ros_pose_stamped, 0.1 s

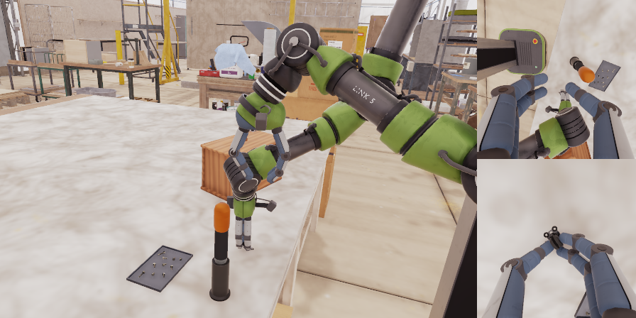R 452 -148 20, -5 8 -100, 0 100 8, 4, tips 0 -12 146, 12 13 147, -12 6 147. L 417 41 309, -6 6 -100, 100 -4 -6, 26, tips 0 22 145, 12 -21 146, -12 -21 147. Base. Camera 407 650 565, 8 -93 -35, -99 -10 4
right_pose: {position: {x: 0.4516, y: -0.1483, z: 0.0201}, orientation: {x: 0.003, y: -0.999, z: -0.039, w: 0.025}}
right_gripper: {position: 0.0041}
right_thumb: {thumb_x: 0.0000, thumb_y: -0.0118, thumb_z: 0.1459}
right_index: {index_x: 0.0115, index_y: 0.0125, index_z: 0.1467}
right_middle: {middle_x: -0.0115, middle_y: 0.0062, middle_z: 0.1467}
left_pose: {position: {x: 0.4175, y: 0.0410, z: 0.3088}, orientation: {x: -0.721, y: -0.692, z: -0.002, w: 0.042}}
left_gripper: {position: 0.0261}
left_thumb: {thumb_x: 0.0000, thumb_y: 0.0221, thumb_z: 0.1455}
left_index: {index_x: 0.0115, index_y: -0.0211, index_z: 0.1464}
left_middle: {middle_x: -0.0115, middle_y: -0.0211, middle_z: 0.1465}
base: {forward: 0.0000, left: 0.0000, turn_left: 0.000}

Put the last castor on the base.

right_pose: {position: {x: 0.4512, y: -0.1477, z: 0.0214}, orientation: {x: 0.003, y: -0.999, z: -0.039, w: 0.025}}
right_gripper: {position: 0.0000}
right_thumb: {thumb_x: 0.0000, thumb_y: -0.0058, thumb_z: 0.1429}
right_index: {index_x: 0.0115, index_y: 0.0065, index_z: 0.1447}
right_middle: {middle_x: -0.0115, middle_y: 0.0052, middle_z: 0.1447}
left_pose: {position: {x: 0.4175, y: 0.0410, z: 0.3088}, orientation: {x: -0.720, y: -0.692, z: -0.001, w: 0.042}}
left_gripper: {position: 0.0264}
left_thumb: {thumb_x: 0.0000, thumb_y: 0.0218, thumb_z: 0.1454}
left_index: {index_x: 0.0115, index_y: -0.0204, index_z: 0.1466}
left_middle: {middle_x: -0.0115, middle_y: -0.0212, middle_z: 0.1465}
base: {forward: 0.0000, left: -0.0001, turn_left: 0.000}
